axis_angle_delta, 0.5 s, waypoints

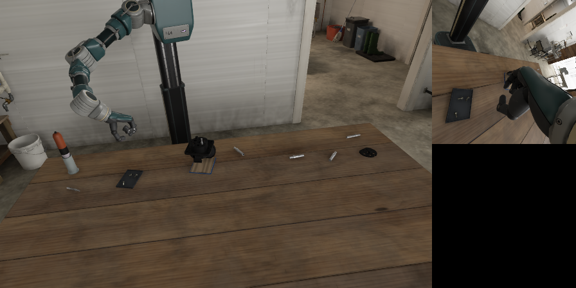R 505 -354 203, 19 10 -98, -47 89 0, 8, tips 17 31 107, 18 63 108, 6 44 74, -10 40 66, -22 39 60. Base. Camera 1490 -366 761, -77 31 -56, 41 91 -6

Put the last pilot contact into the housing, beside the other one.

position: 0.0 0.0 0.0; gripper: 0.8; thumb: 0.0 -0.1 0.0; index: -0.1 -0.1 0.1; middle: 0.0 0.0 -0.1; ring: 0.0 0.0 0.0; little: 0.0 0.0 -0.1
base: -3.9 -11.3 5.0
